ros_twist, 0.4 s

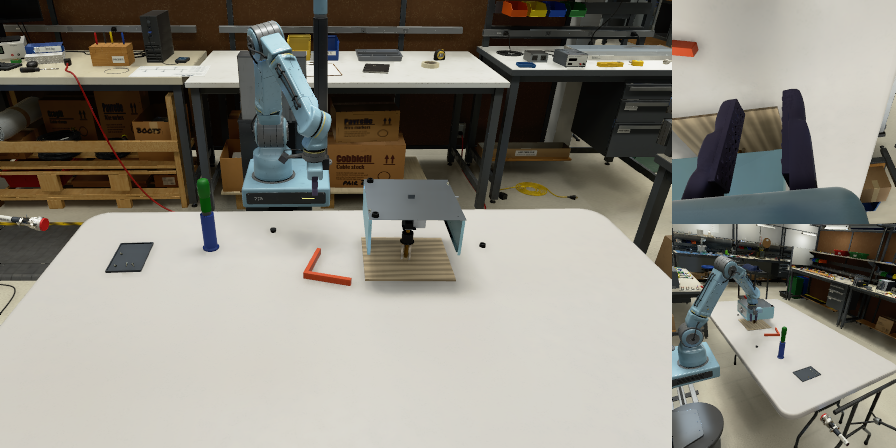R 491 159 160, 0 0 -100, -100 -3 0, 29. Base. Camera 1882 162 811, -87 4 -49, 4 100 1

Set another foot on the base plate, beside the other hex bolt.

twist: {linear: {x: -0.040, y: -0.196, z: -0.101}, angular: {x: 0.01, y: 0.00, z: -0.26}}
gripper: {position: 0.036}
cmd_vel: {linear: {x: 0.000, y: 0.000}, angular: {z: 0.000}}
